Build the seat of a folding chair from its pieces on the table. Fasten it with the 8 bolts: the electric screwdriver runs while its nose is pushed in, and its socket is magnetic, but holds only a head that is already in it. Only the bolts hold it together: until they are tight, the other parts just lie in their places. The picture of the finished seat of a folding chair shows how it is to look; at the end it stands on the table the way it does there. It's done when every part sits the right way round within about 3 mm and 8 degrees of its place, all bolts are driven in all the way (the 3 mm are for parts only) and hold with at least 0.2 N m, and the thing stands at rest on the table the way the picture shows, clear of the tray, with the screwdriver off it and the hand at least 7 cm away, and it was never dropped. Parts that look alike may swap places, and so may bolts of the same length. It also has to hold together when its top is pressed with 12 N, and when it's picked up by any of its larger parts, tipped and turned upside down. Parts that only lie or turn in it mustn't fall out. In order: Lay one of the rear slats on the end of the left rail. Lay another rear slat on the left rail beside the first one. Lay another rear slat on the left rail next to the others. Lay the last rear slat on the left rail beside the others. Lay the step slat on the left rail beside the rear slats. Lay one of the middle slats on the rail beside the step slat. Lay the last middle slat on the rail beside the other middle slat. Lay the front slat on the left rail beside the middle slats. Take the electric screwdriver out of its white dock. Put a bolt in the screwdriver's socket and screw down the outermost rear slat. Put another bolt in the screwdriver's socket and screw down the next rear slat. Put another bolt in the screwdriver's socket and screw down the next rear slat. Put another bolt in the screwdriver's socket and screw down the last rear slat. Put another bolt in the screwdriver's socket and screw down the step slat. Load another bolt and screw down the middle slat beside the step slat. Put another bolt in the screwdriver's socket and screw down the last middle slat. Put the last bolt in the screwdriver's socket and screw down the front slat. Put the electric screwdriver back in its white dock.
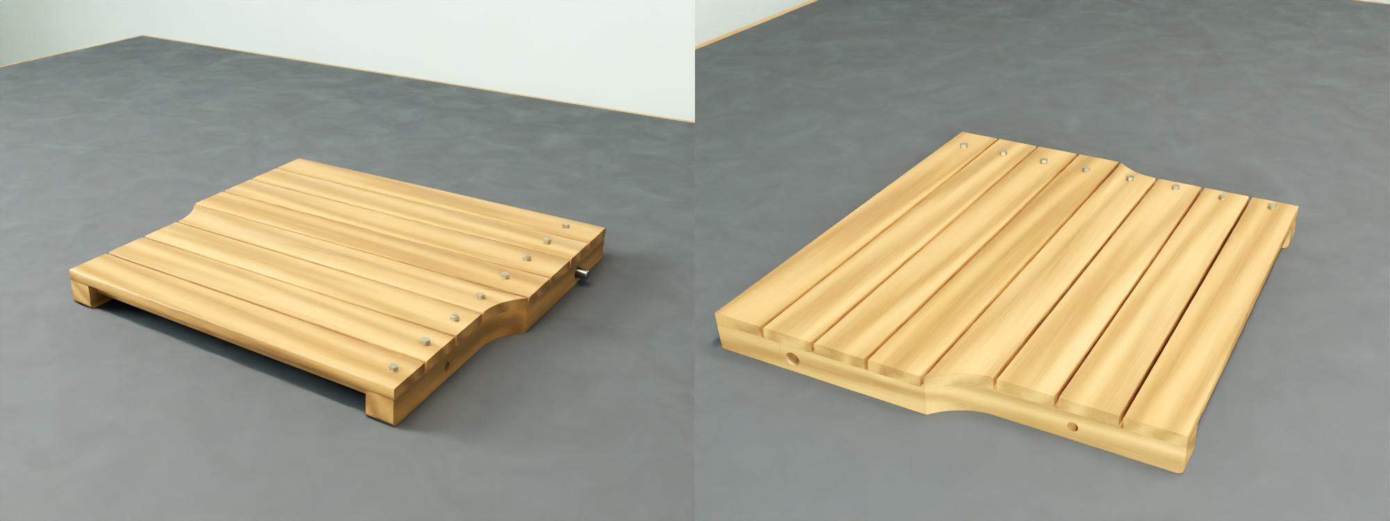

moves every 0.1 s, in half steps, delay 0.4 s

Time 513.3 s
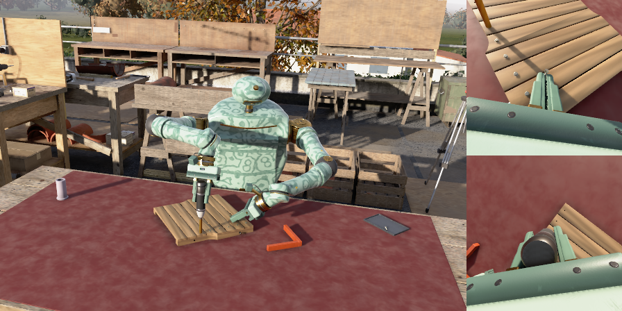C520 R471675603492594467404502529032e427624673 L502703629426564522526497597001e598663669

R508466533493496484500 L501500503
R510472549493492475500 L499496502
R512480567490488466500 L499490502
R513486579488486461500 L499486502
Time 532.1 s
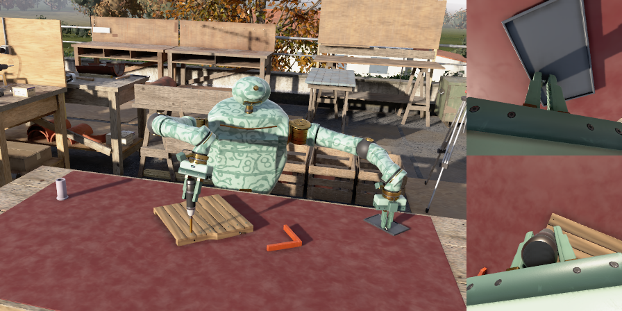C520 R463671600484594470415502553032e428623672 L654712639505600497600496503011e650654709

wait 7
L499498502500500500489
R501498503
R501502503
R501506503
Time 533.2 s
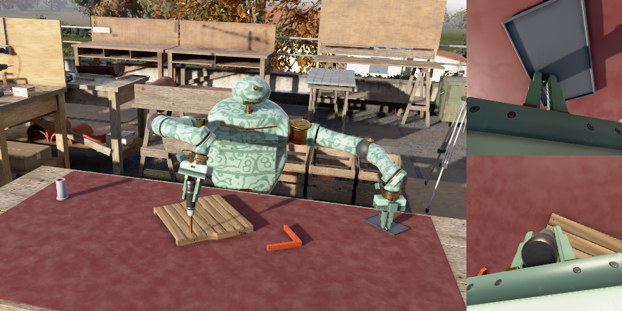C520 R463672600484594470415502553032e428623672 L654713639505600497600496503008e650654710

R499508502
R499510502 L503498503
R499514502 L508498507
R500512500 L511498511
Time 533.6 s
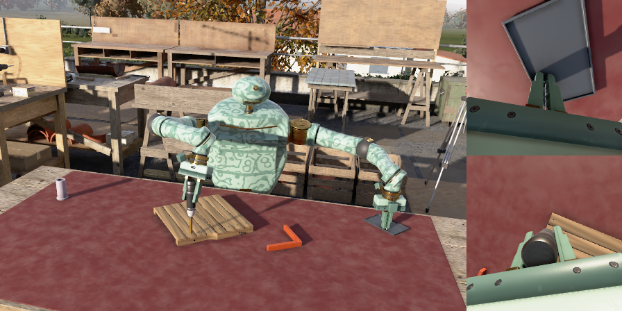C520 R463673600484594470415502553032e428624672 L654713639505600497600496503006e650654710

R500510500 L510500513
L505500509
L501500503500500500514
L500498500500500500504
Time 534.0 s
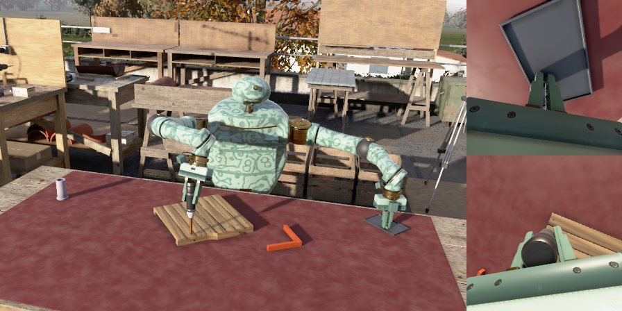C520 R463674600484594470415502553032e428624672 L655712641505600496600496503006e651654711

hold
hold
hold
L500500494
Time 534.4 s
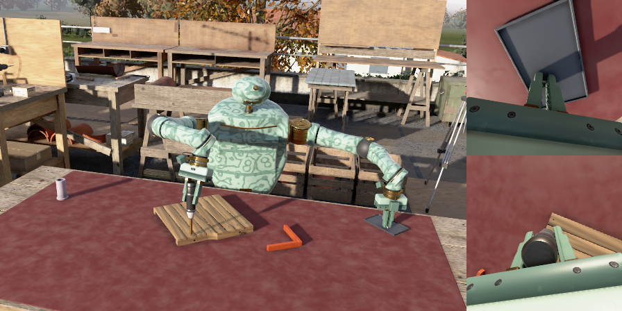C520 R463674600484594470415502553032e428624672 L656713642504600496600496503010e651654712

L500498485
L497498480
L498498478e487494478
L500498485
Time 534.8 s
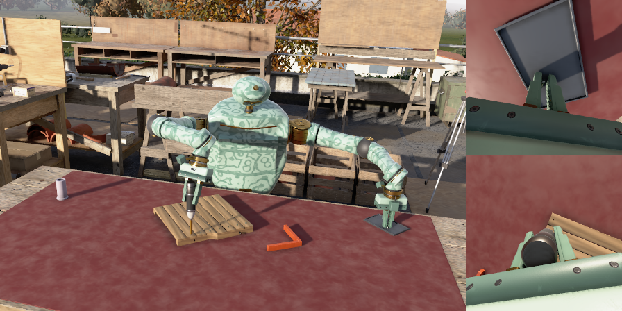C520 R463674600484594470415502553032e428624672 L656713641504600497600496503010e651654711

hold
hold
hold
hold
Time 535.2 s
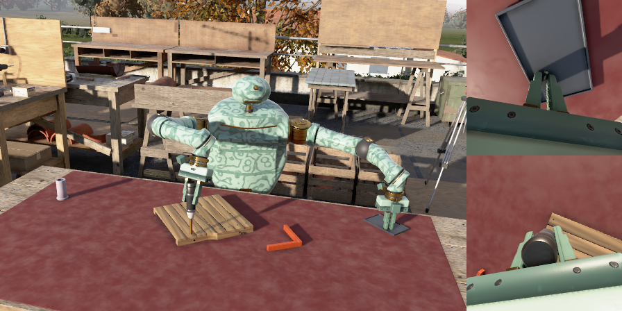C520 R463674600484594470415502553032e428624672 L656712637504600496600496503010e648654707

L500498500500500500497
hold
hold
hold
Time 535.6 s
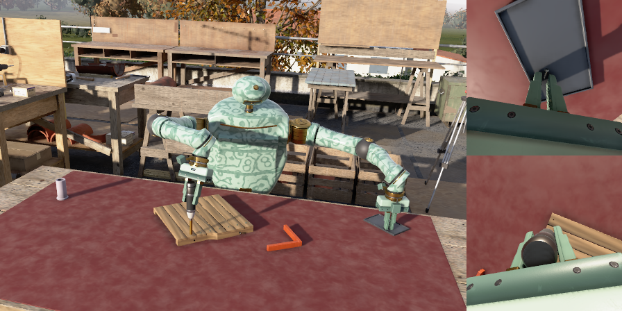C520 R463674600484594470415502553032e428624672 L656712637504600496600496503010e648654707

hold
L500504500
L500506500
hold
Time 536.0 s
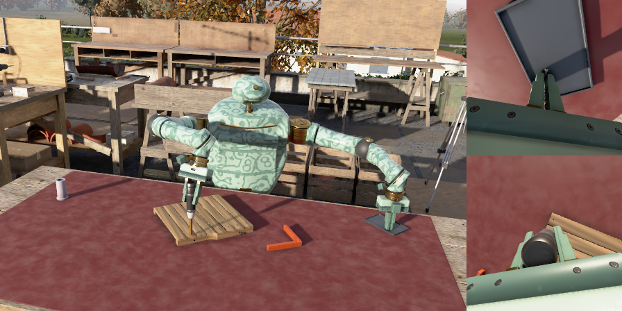C520 R463674600484594470415502553032e428624672 L656712637504600496600496503004e648654707

hold
hold
L500502500500500500495
hold
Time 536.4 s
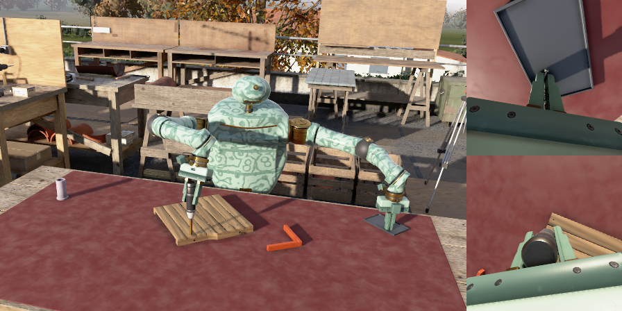C520 R463674600484594470415502553032e428624672 L656713637504600496600496503004e648654707

hold
hold
hold
hold
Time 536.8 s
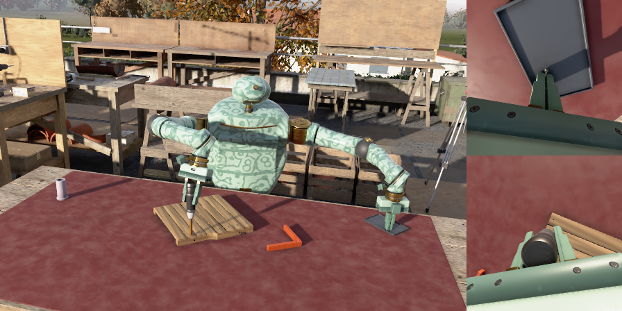C520 R463674600484594470415502553032e428624672 L656713637504600496600496503001e648654707

hold
hold
hold
hold
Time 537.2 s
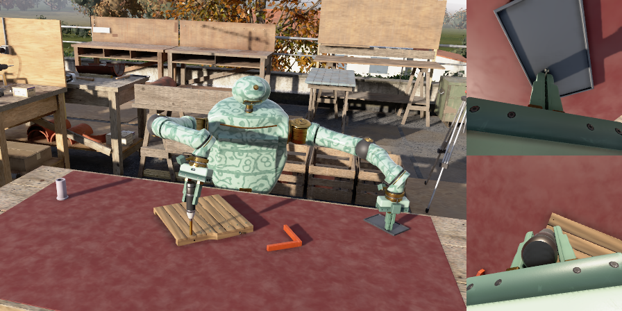C520 R463674600484594470415502553032e428624672 L656713637504600496600496503001e648654707

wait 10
R500506500 L500492500
R500508500 L497482501
R497508501 L487466501501496503500
R497510501 L472458500502492505500
L446464495503488508500
R500510500 L419478493506482511500
L401492494507478516500
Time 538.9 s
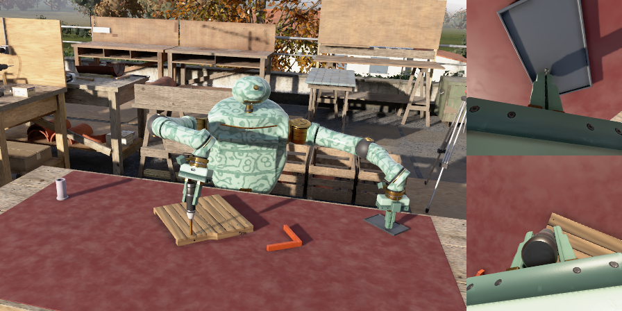C520 R463674600484594470415502553032e428625672 L655709637504600497600496504001e649653707

L390498494506476517500
L388500494508476518500
L390498494508474516500
L390498494508474516500
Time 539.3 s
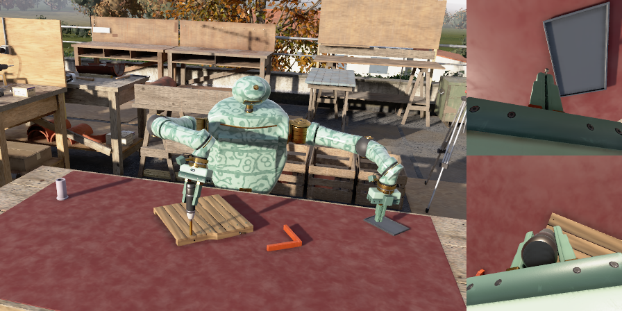C520 R463675600484594470415502553032e428625672 L635704635494600500598505519001e647651705

R499508502 L390498494510476517500
L390498494510476517500
R500510500 L390496494510476517500
L392496495513476516500e476498469
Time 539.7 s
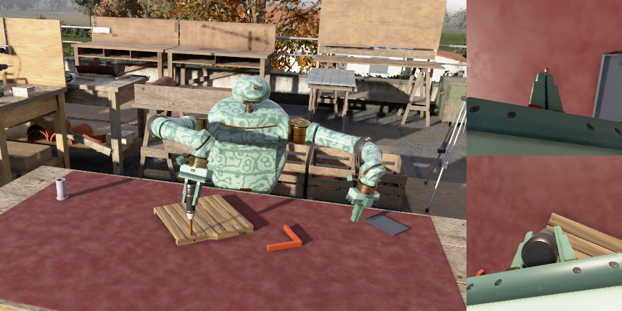C520 R463675600484594470415502553032e428625672 L614703634484599504592514536001e644651700

L392496495513476516500
L391494493513476516500
L391492493513478516500
R499508502 L392494495516478515500
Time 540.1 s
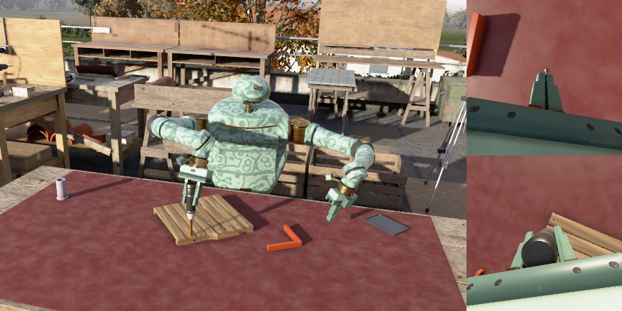C520 R463675600484594470415502552032e428625672 L590702632471595508582520554001e639651693

L391496497516476515500
L391498497516478515500
L389498496516478515500
L390496494516478515500
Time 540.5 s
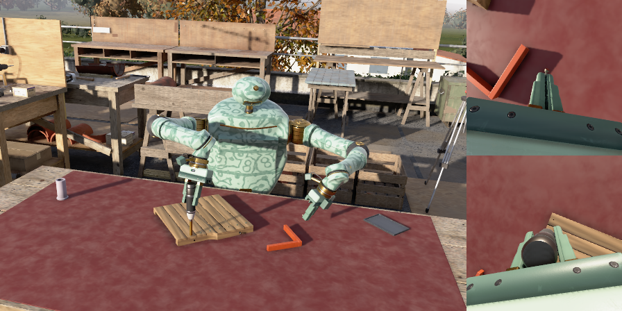C520 R463675600484594470415502553032e428625672 L563700630458590513567521571001e631652685

L391494493518480514500
L391492493518480514500
L391494493518480514500
L393496493520480515500
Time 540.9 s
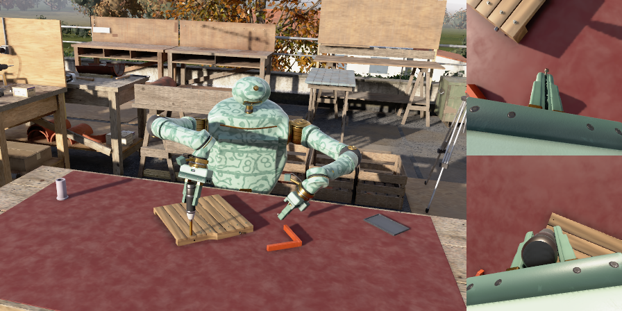C520 R463675600484594470415503553032e428625672 L542700629448584516554518582001e621655677

L394498496520480515500
L395498494520480515500e430510482
L398500491519482512500
L419506493513486510500
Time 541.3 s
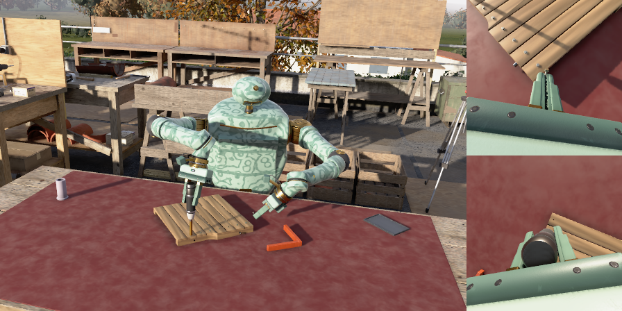C520 R463675600484594470415503553032e428625672 L518698627437575520540509591001e607658671

L445514493510490506500
L473518493505494504500
L488520497
L499516497e497520503
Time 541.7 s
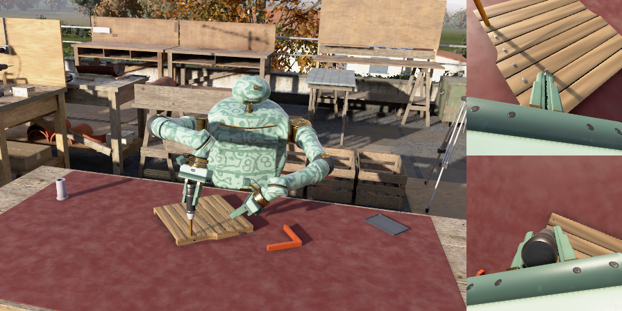C520 R463675600484594470415503553032e428625672 L496699625428566522528498596001e591660668

L500512500
L500508500
L502504501
hold
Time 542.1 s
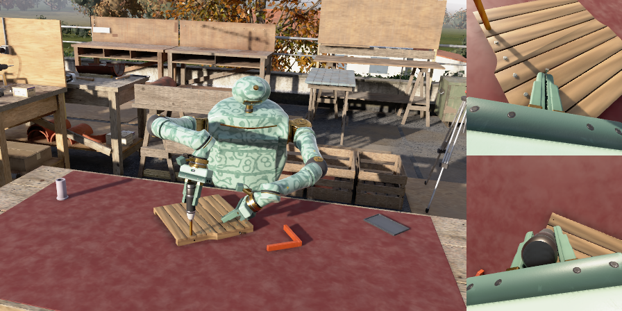C520 R463675600484594470415503553032e428625672 L493702625427564522526497596001e587664668

hold
hold
hold
hold
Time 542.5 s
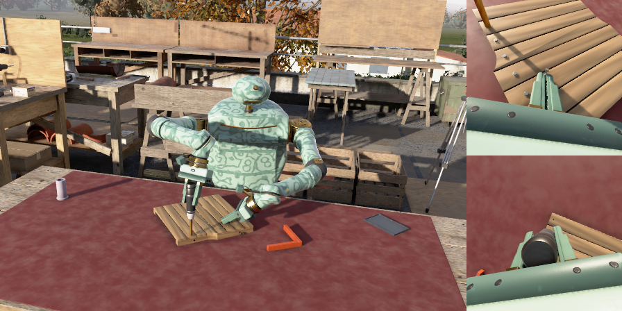C520 R463675600484594470415503553032e428625672 L493703625426564522526497597001e587665668

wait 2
R499506502
R499500502
R500490500
R502480501
R503468508501502498500
R504460517499506493500
R504466532498514484500 L502502501
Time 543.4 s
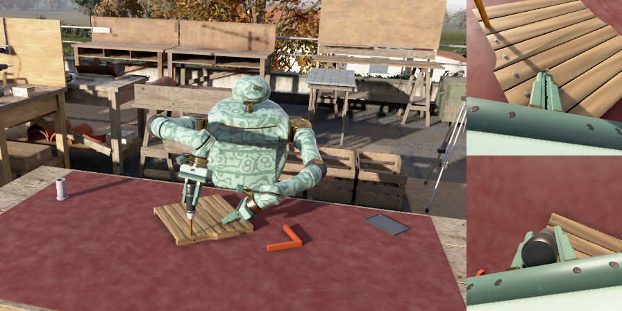C520 R463674600484594470415503553032e428625672 L493703625426564522526497597001e587665668

R508474549497522475500 L501498498
R510480567498532467500 L500492500
R513484581499538459500 L501486503
R515488586502538458500 L501484503
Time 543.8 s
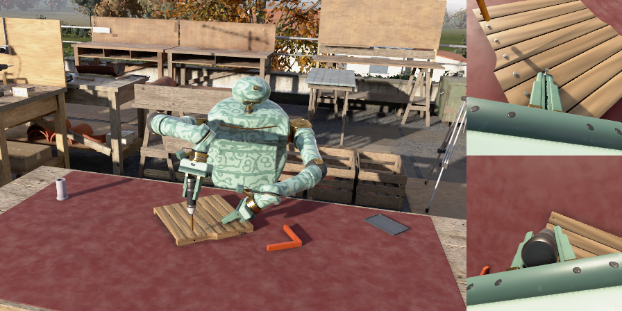C520 R463668603487594470417506556032e425622674 L493703625426564522526497597001e587665668

R516492582503536460500 L499488502
R518498568505530467500 L499492502
R514504545503522476500
R511508526503512486500
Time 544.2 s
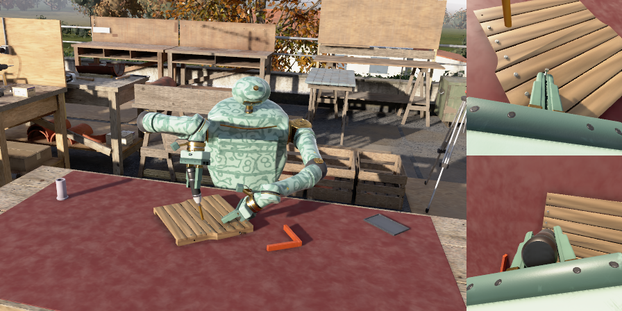C520 R466666618505595469438527573032e412625682 L494701624427565522526497597001e588664668

R508508512502504494500
R505506504
R504502501499500497500
hold
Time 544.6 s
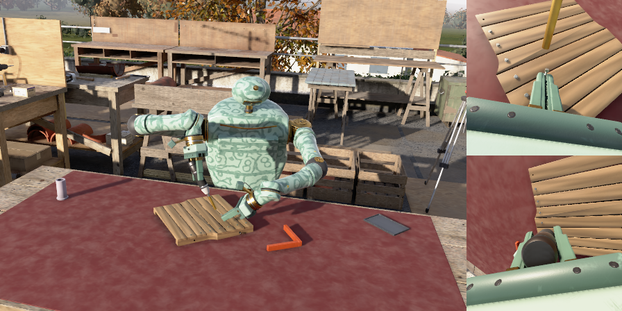C520 R471667631520593469461537585032e405630686 L493700624427564522526497596001e588663668

R499496502
hold
hold
hold
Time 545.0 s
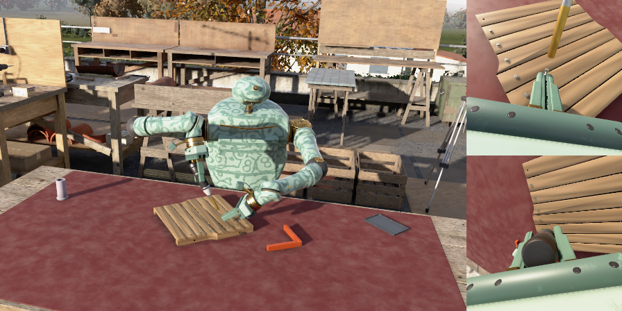C520 R471668632521593469462537585032e405631686 L493700624427564522526497596001e588663668

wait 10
R502500501
R506506500
R508512501
R510516502
R511514500497494501500
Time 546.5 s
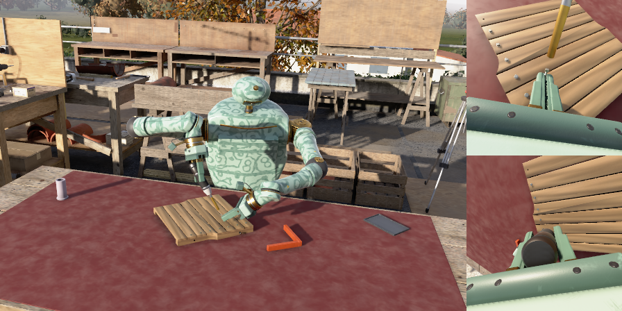C520 R471668631521593469462537585032e405631686 L493700624427564522526497596001e588663668

R511508500492486503500 L502498501
R507504499483472504500
R503500497474456505500 L499496502
R503498499469446507500
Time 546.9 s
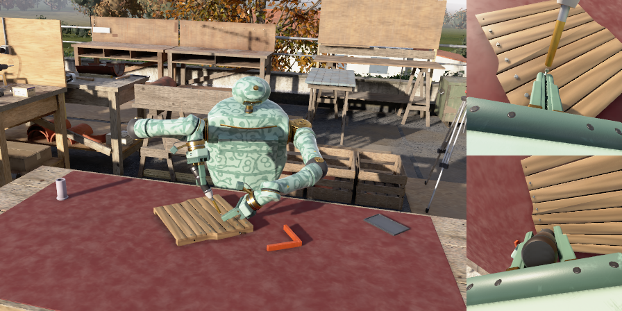C520 R473672631522593469460538584032e405633685 L493700624427564522526497596001e588663668

R504496500466442510500
R506498500466442510500
R506498500468442509500
R504496500468442509500
